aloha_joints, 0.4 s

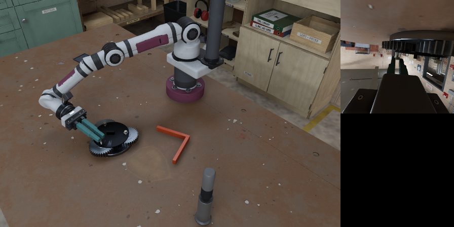R joints 17 92 31 7 138 -4, 465 64 66, -25 94 -24, -97 -26 0, 10. Camera 737 746 758, -50 -57 -65, -75 66 0
[0.302, 1.602, 0.541, 0.126, 2.404, -0.075, 0.12]

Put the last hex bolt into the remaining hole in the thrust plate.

[0.301, 1.625, 0.501, 0.116, 2.422, -0.068, 0.00]
